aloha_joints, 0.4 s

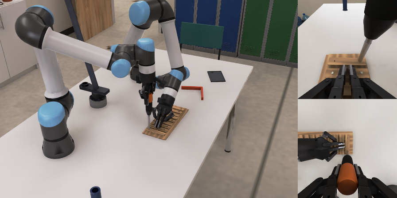R joints 26 -4 117 113 91 28, 390 -110 199, 3 0 -100, -2 -100 0, 32. L joints 23 33 126 184 44 122, 426 -72 40, -1 -77 -64, -100 2 -1, 8. Camera 1015 -1300 1013, -40 76 -52, 89 45 -2
[0.407, 0.580, 2.206, 3.216, 0.775, 2.136, 0.09, 0.461, -0.075, 2.036, 1.973, 1.585, 0.484, 0.38]

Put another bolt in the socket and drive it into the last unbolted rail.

[0.412, 0.594, 2.202, 3.220, 0.789, 2.139, 0.11, 0.458, -0.086, 2.051, 1.984, 1.583, 0.480, 0.17]
